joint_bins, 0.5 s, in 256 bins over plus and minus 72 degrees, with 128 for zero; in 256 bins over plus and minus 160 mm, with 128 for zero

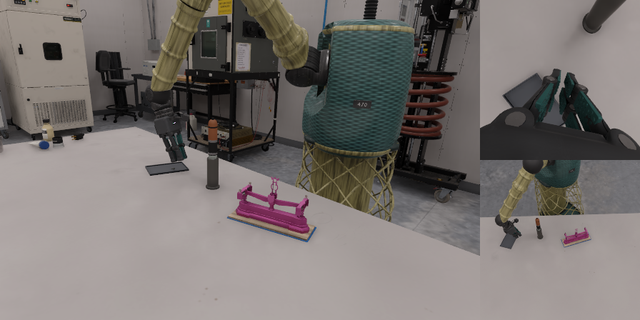R joints 131 21 -55 119 -121 51 -9, 376 -626 74, 5 31 -95, 99 -16 -1, 10. Torso joints 605. Camera 1378 -160 429, -92 -22 -32, -24 97 3

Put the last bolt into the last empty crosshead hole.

126 136 127 127 131 124 119 24 128
